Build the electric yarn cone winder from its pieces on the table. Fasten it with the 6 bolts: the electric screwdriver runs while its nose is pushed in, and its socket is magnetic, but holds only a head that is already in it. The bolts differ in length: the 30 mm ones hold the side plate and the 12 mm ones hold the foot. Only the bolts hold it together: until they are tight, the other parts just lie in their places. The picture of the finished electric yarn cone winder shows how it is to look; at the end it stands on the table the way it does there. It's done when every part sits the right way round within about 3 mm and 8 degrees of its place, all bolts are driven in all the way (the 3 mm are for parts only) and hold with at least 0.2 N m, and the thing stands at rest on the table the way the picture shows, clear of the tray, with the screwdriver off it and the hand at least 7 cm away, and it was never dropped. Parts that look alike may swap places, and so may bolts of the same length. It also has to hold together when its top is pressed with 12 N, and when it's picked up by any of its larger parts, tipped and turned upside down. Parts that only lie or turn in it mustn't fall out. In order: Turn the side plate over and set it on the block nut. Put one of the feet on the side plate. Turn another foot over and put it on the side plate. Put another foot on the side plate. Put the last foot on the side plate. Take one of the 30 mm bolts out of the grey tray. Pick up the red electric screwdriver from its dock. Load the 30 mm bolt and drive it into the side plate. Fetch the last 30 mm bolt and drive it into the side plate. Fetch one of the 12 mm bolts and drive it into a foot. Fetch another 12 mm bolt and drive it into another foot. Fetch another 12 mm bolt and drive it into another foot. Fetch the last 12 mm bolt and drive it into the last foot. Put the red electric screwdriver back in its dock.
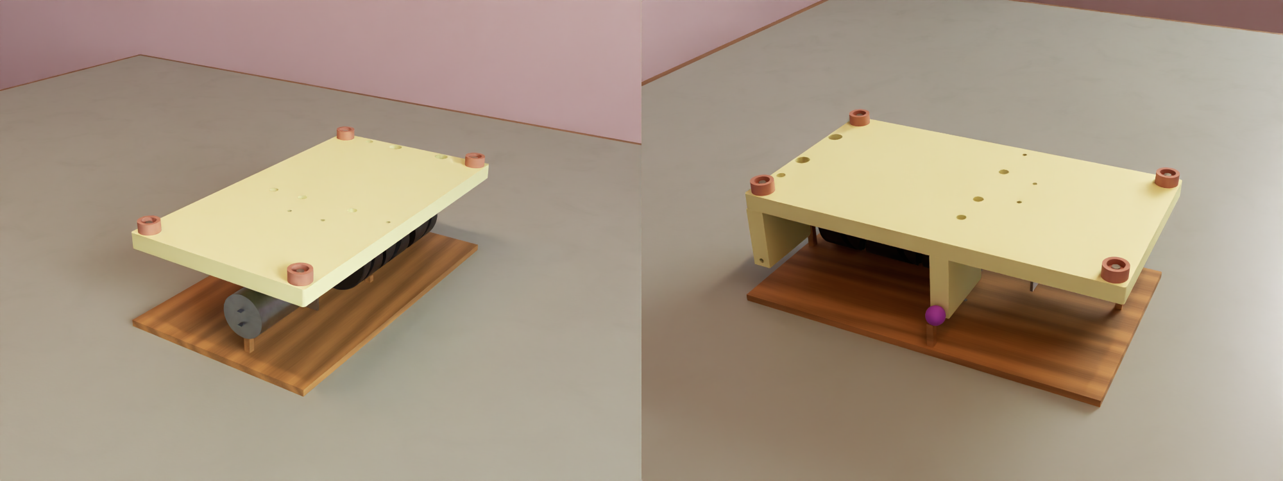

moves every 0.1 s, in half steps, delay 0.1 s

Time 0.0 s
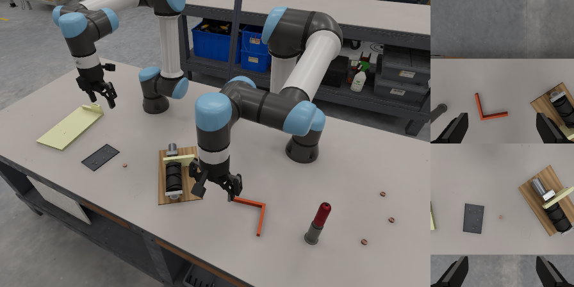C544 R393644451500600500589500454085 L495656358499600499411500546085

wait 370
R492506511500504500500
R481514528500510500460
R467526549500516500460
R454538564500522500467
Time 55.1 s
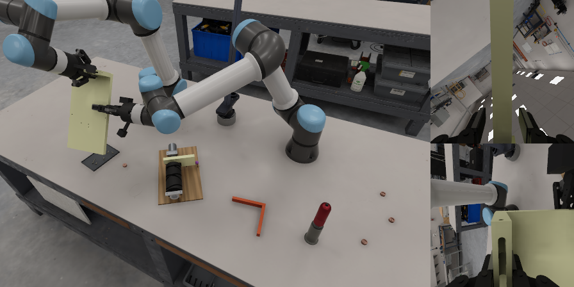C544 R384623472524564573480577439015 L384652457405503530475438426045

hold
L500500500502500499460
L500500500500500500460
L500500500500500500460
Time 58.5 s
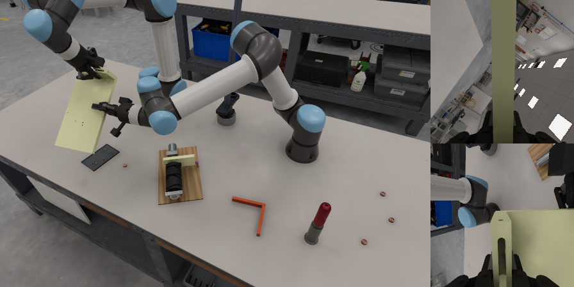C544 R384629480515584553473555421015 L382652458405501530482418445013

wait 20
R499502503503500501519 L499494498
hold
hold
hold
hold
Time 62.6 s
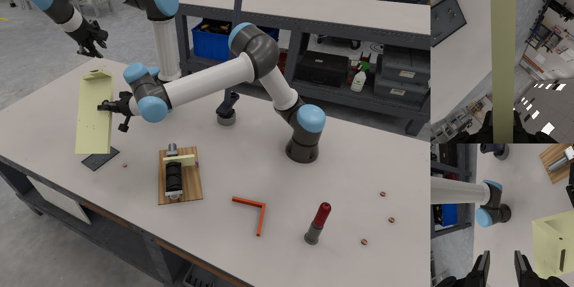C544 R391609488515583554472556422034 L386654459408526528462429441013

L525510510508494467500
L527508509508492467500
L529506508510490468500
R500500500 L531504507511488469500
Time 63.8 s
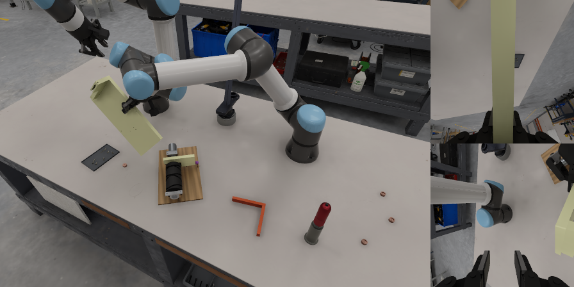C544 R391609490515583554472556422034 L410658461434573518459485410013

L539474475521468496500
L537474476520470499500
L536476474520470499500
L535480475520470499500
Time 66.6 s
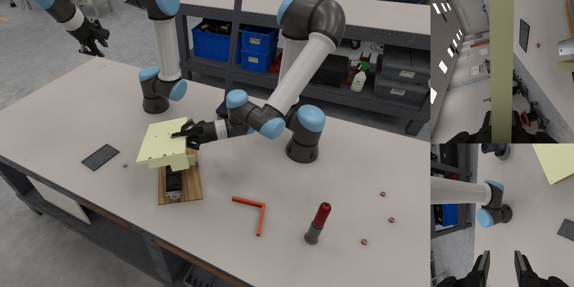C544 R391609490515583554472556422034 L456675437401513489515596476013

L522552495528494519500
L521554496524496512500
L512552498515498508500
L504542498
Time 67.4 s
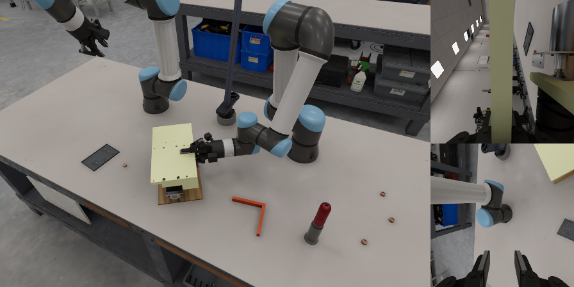C544 R391609490515583554472556422034 L462694436401500486500600501013

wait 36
L500508500
L499524498
L499536498500500504500
L499542498
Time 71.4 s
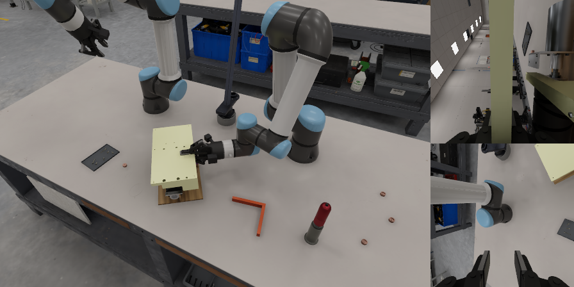C544 R391609490515583554472556422034 L462696436401500486500600501013

L500536500
L500524500
L498512501
hold
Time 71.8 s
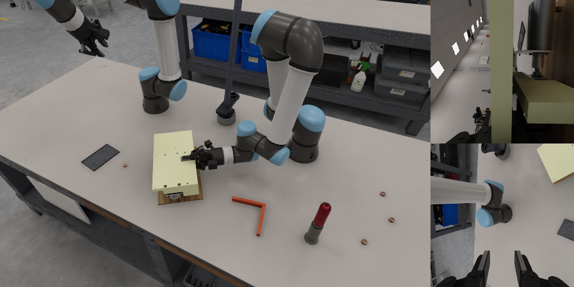C544 R391609490515583554472556422034 L462705435401499486499600501013

hold
hold
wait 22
L500498500
hold
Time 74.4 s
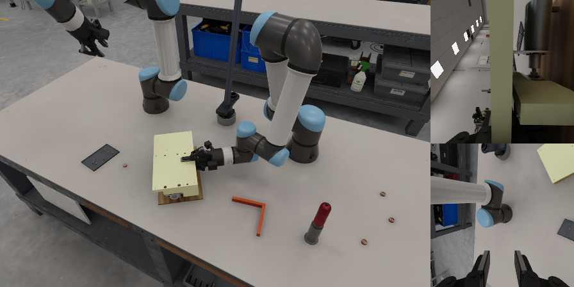C544 R391609490515583554472556422034 L462706435401499486499600501013

L500500500
L500502500
hold
L498500501
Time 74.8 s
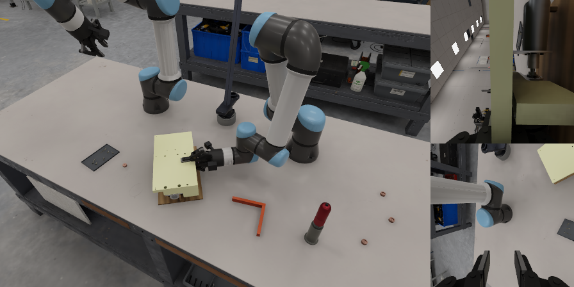C544 R391609490515583554472556422034 L462707435401499486499600501013

L498500501
L500500500
L500500500
hold
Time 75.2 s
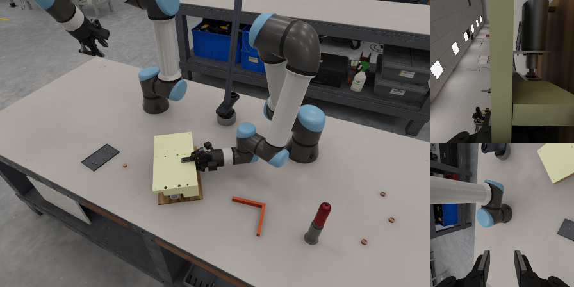C544 R391609490515583554472556422034 L462707435401499486499600501013

L498500501
hold
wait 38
L500502500500500500514
L500502500500500500508
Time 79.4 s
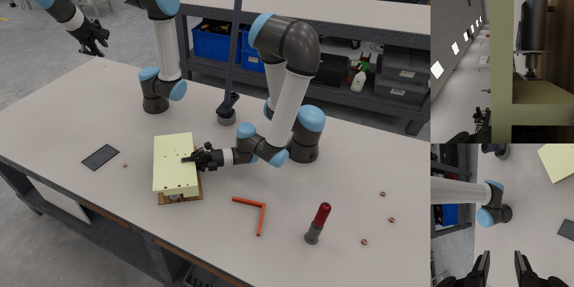C544 R391609490515583554472556422034 L462707435401499486499600500013

hold
hold
hold
hold
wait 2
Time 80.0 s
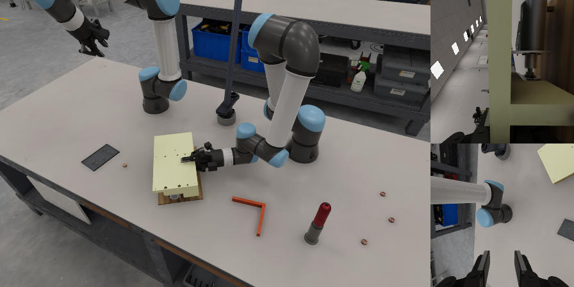C544 R391609490515583554472556422034 L462708435401499486499600500022

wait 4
R500502500 L501500502
R500520491498498496500 L513500504
R502544481495496491500 L532500506
R500572473493492486500 L549500508
R500594466489488483500 L561500509
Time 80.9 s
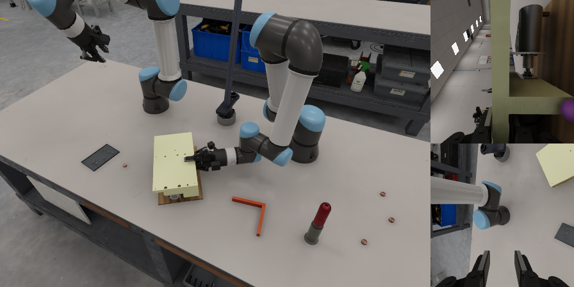C544 R392616487518583552477555420034 L467708436401499486499600500022

R501604463487486480500 L560498507
R501600463486484478500 L552496505
R499602462484482477500 L531478500
R497602463483484475500 L508456494500502500512
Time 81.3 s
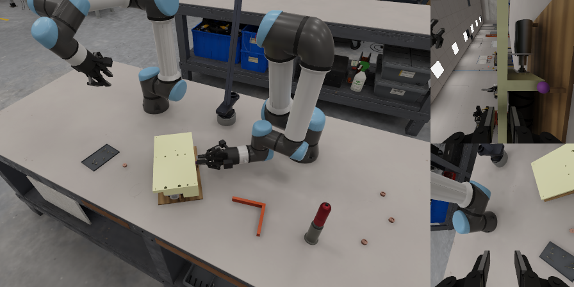C544 R392638479526584549495551414034 L479707438401500486500600501022

R498608461482484473500 L496428488
R498608456482482473500 L492406484
R499602458483482475500 L493394486500500500500
R496600462483482475500 L498390492498500501500
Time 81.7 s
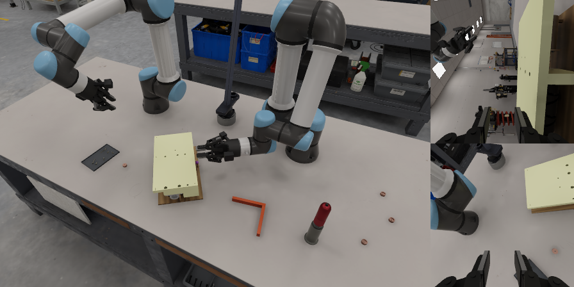C544 R391660471536582543516541410034 L478690435401499486499600500034

R496600462483482475500 L501390497495502503500
R498602461484484472500 L501390497487506505500
R499600462484484474500 L504394498479508507500
R499600462483484475500 L508394503472510508500
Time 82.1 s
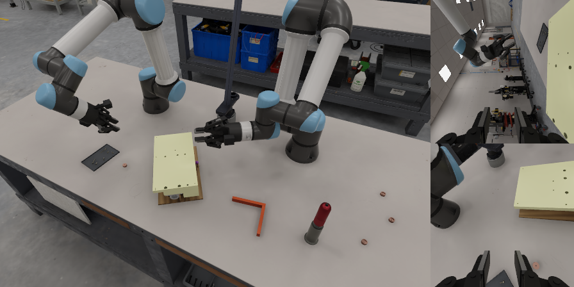C544 R391682463547578540534526410034 L479666435401496489497600493034

R501598463484484477500 L508402503467510510500
R501598463485484479500 L507416501464512509500
R501600463487486480500 L508430498463512508500
R500602466488488481500 L509438495463510508500
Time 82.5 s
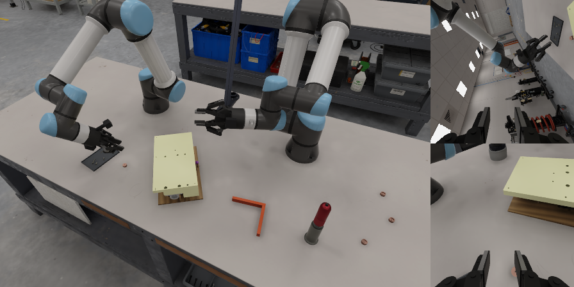C544 R391701456555574539547511413034 L480648435401490497491596473034

R501586477491492487500 L509448495464510505500
R501562488495496494500 L509456500463510503500
R500532496 L511466499462510501500
L512472496462508501500
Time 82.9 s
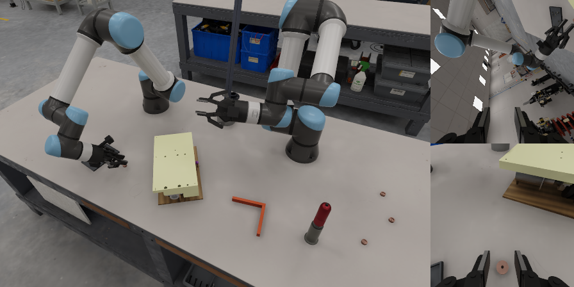C544 R391720451560570539554501416034 L483636435401488508485583446034

L513476495462508500500
R500500500497500499500 L515482494462508497500
L515484494464506496500
L514488493464506496500
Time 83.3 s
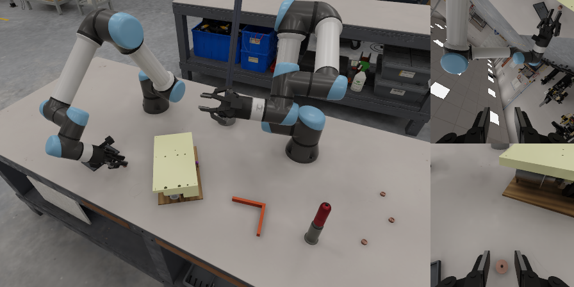C544 R391720451560570538554500416034 L486631434402493517483564426034

L514492493468506494500
L512494494475504495500
L512496496479502495500
L512498494477502494500
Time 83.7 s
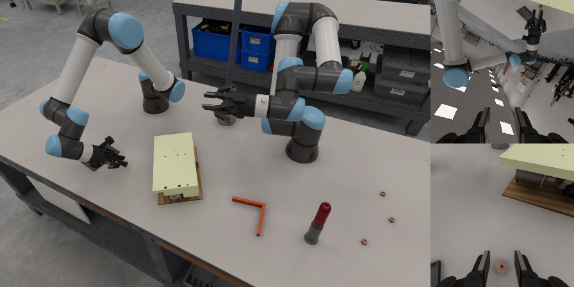C544 R391720451560570538554500416034 L489629432402501521482547414034

L517498489470502491500
L523498484466502486500
L527504477465502484500
L530508471467502483500
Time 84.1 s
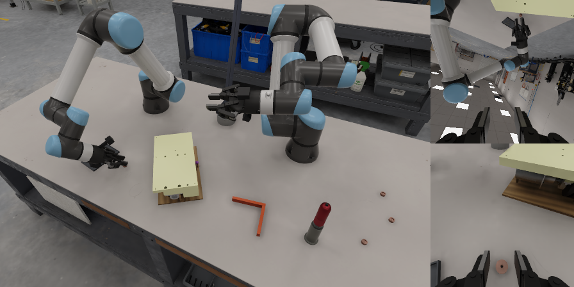C544 R391720451560570538554500416034 L493629430403512521484531406034

L535512464468502481500
L539518457468502478500
L542520451472500476500
L549526443473498474500
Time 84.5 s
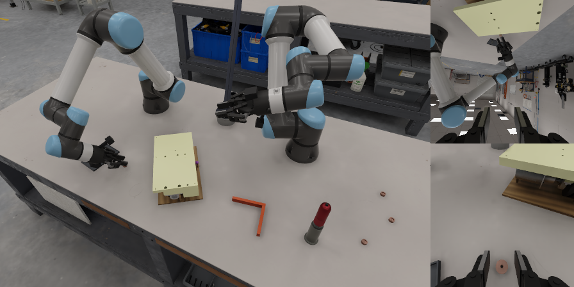C544 R391720451560570538554500416034 L500632423406530517485509402034

L555530436475498470500
L561534430479496468500
L565534426483494468500
L570536426488492468500
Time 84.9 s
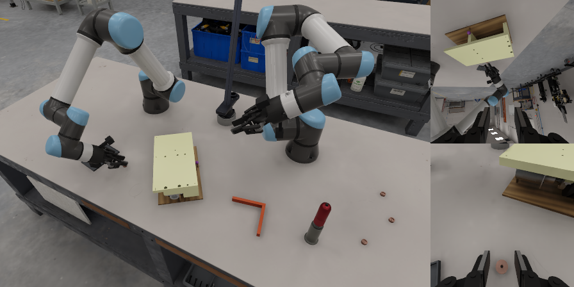C544 R391720451560570538554500416034 L514639407416554507487492401034

L573536428493492470500
L580538432496490471500
L582542437497490472500
L586542440500490473500
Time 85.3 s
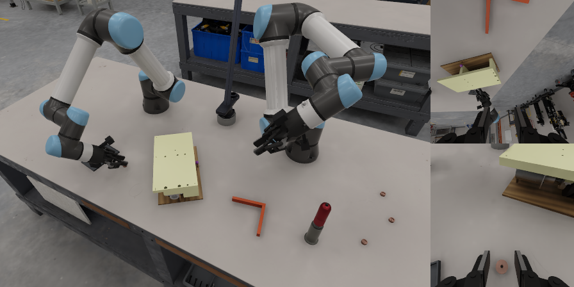C544 R391720451560570538554500416034 L531647392429571499491490401034

L586536440501490472500
L587534437501490472500
L585532443502490474500
L583530448502490474500
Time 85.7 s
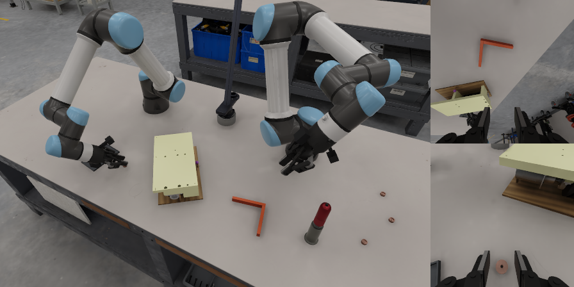C544 R391720451560570538554500416034 L549655379444583495496492400034

L590532451502488474500
L596534455502488474500
L599532460505490475500
L604532462505488475500
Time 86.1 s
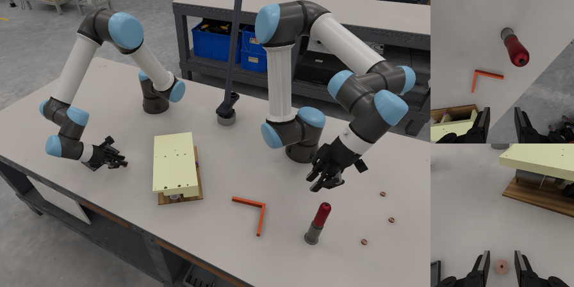C544 R391720451560570538554500416034 L570661368460592494503494400034

L602532466503488476500
L599536469503490476500
L598540472506488477500
L595540475506488477500
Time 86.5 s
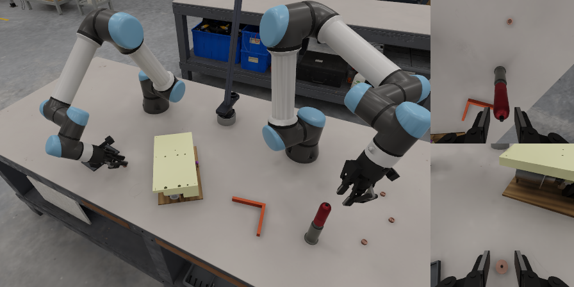C544 R391720451560570538554500416034 L592668361477597494510497401034

L596544477506490477500
L597550479505490479500
L593556479506490481500
L579564484504490482500
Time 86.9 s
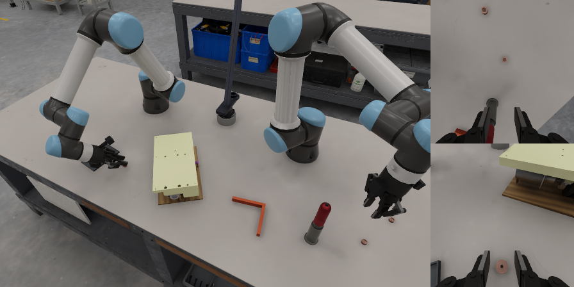C544 R391720451560570538554500416034 L613678356492600498517499402034

L558576490502492486500
L534592496502496490500
L511606499
L495610503
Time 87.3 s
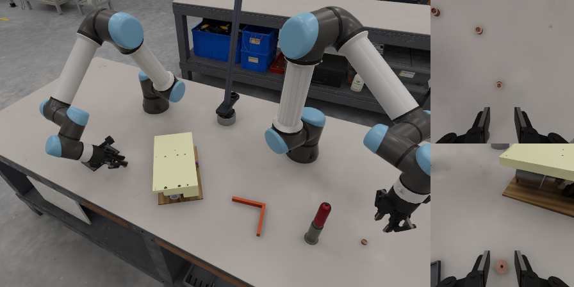C544 R391720451560570538554500416034 L624695354500600500522500402034

L489606510
L491592514
L494570510
L497546506
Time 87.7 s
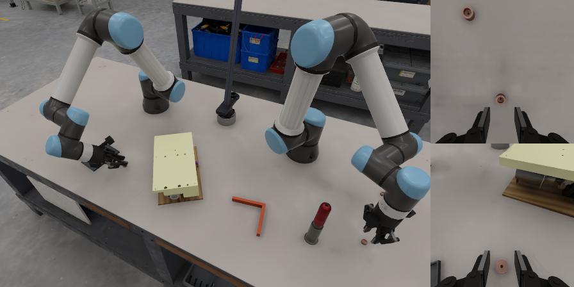C544 R391720451560570538554500416034 L623716356500600500522500402034

L496520502
L498506501
hold
hold
hold
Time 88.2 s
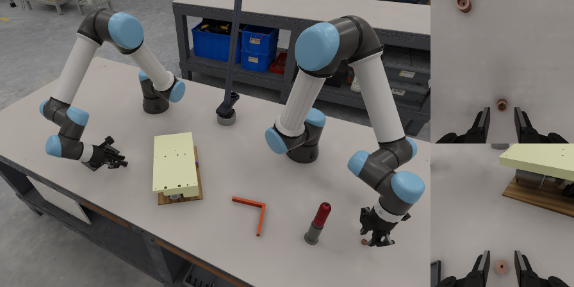C544 R391720451560570538554500416034 L623720357500600500522500402034

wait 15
R499506498 L500508500
R497514499 L500518500
R496520500 L501524502
R496520500 L501522502
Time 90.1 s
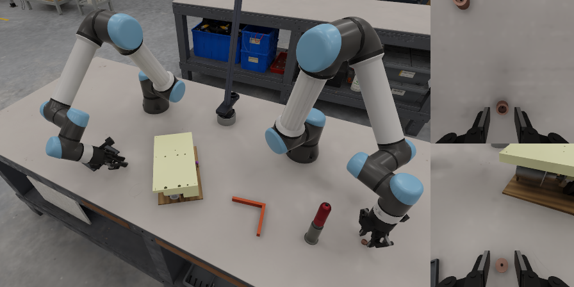C544 R391722451560570538554500416034 L623723357500600500522500402034

R498514501 L501516502
R500506500
R500502500
R500500500500500500478 L500500500500500500478
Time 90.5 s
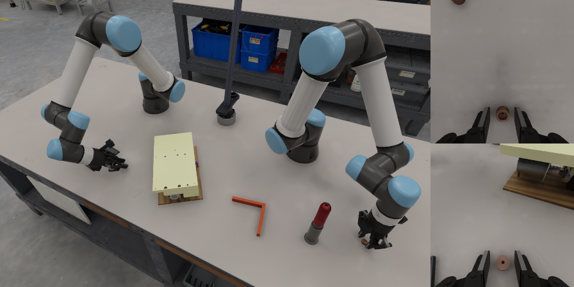C544 R390725451560570538554500416034 L623725357500600500522500402034

hold
hold
hold
hold
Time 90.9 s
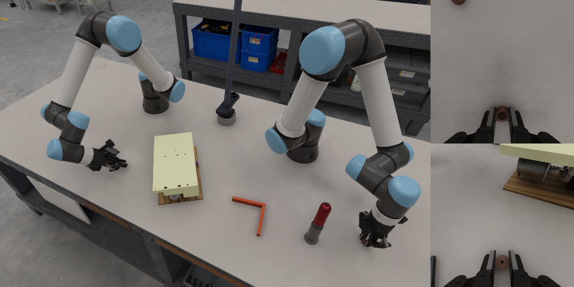C544 R390725451560570538554500416018 L623725357500600500522500402018

R500500500500500500493 L500500500500500500493
R500500500500500500504 L500500500500500500504
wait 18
L498484501
L496462505
L485438519500504500500
L470426538500510500500
L459424551500514500500
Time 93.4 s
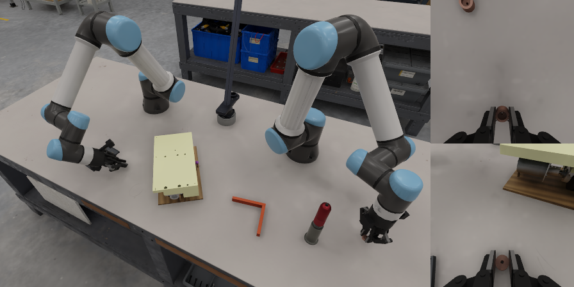C544 R390725451560570538554500416018 L622718359500600500521499402018

L450430560502514499500
L446438566503514501500
L445440567503516501500
L440444567503518501500
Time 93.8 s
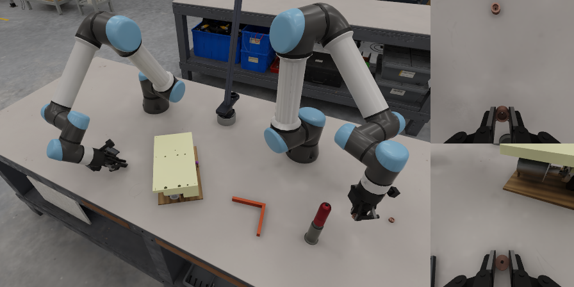C544 R390725451560570538554500416018 L612702371501600498510498401018

L437444569503518501500
L430452565503518501500
L422458558503518501500
L418462554503518501500
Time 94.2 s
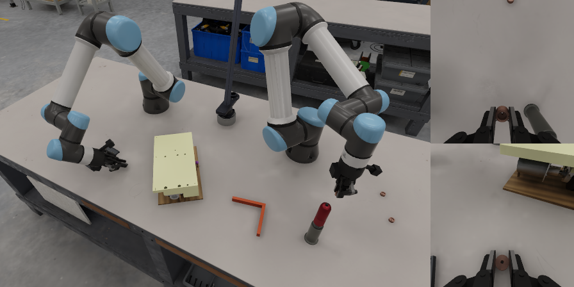C544 R390725451560570538554500416018 L598691386501600498497498400018

L414466551504518503500
L410470549502520504500
L408474543501520502500
L404478541501520502500
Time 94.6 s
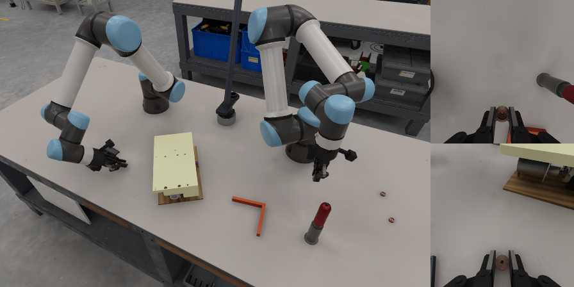C544 R390725451560570538554500416018 L582684395501600499486499401018

L405480538501520502500
L401482535502520504500
L401486531502520504500
L401488526501520502500
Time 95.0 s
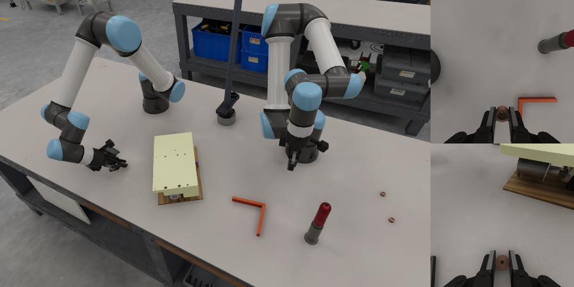C544 R390725451560570538554500416018 L561679404501600498471499404018

L398488526501520502500
L397490524501520502500
L394494521501520502500
L393502515502518504500
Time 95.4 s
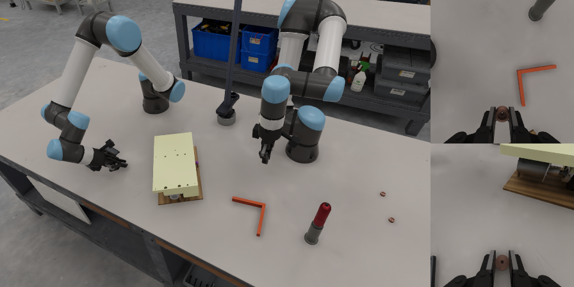C544 R390725451560570538554500416018 L537676411501600499455500411018

L388512510502518504500
L395522505501518502500
L397526497499518503500
L400530489500518504500
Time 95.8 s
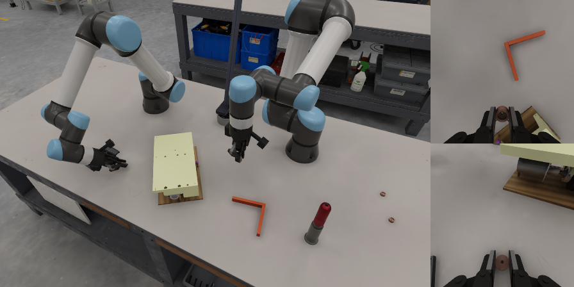C544 R390725451560570538554500416018 L514678413502600499443501418018

L399536483500518504500
L400544480501516502500
L402552481501516502500
L408556480499514503500
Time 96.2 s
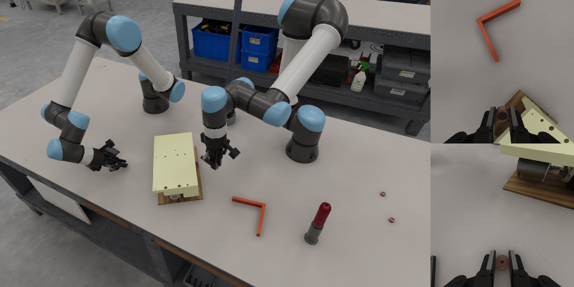C544 R390725451560570538554500416018 L493686410501600500434500425018

L419556479499514503500
L443550482499510503500
L469540489
L488524495
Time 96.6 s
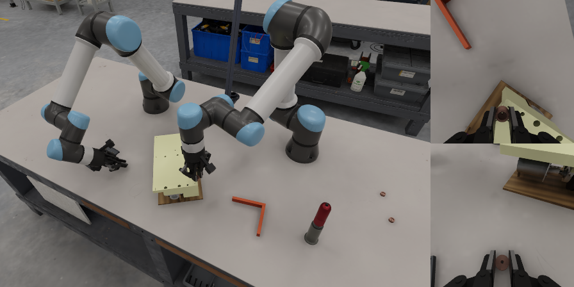C544 R390725451560570538554500416018 L477697406501600500427501432018

hold
L499502498
hold
hold
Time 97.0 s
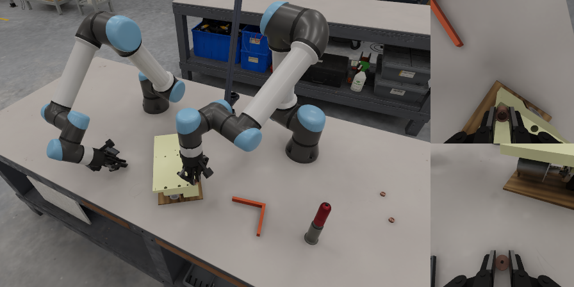C544 R390725451560570538554500416018 L475700406500600499427499432018

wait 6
L498502501
L497506504
L497506504
L498506501
L498506501
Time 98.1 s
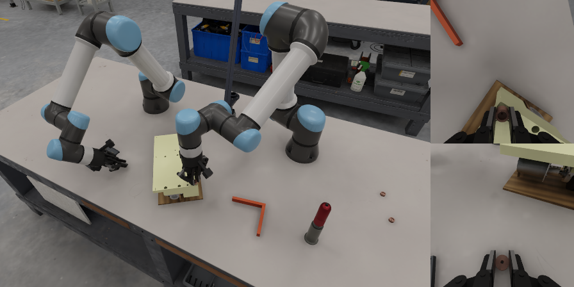C544 R390725451560570538554500416018 L475701406500600499427500432018

L500506500
hold
L500502500
hold
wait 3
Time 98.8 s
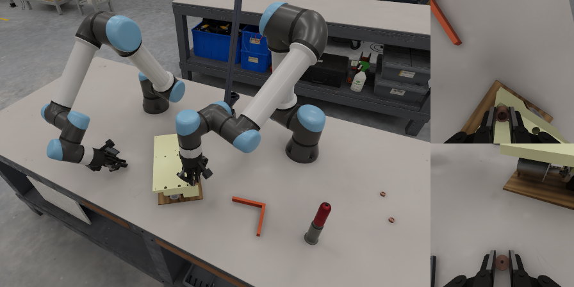C544 R390725451560570538554500416018 L475702406500600499427499432018

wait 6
L500502500500500500514
L500502500500500500504
hold
hold
